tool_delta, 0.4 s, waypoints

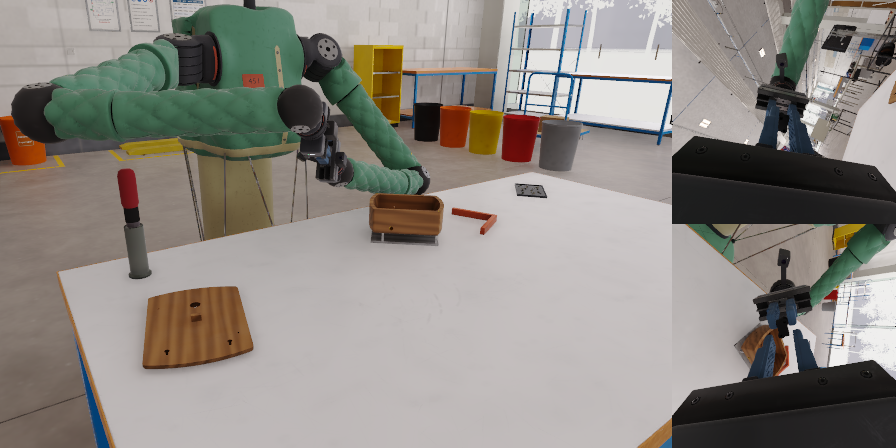R -21 216 1118, 22 49 84, 8 -87 49, 26. L -39 228 1148, -23 -48 -85, -8 88 -47, 15. Camera 477, 0 34 94, 100 -1 0

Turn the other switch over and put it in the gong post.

R500500507 L500500500500500500493
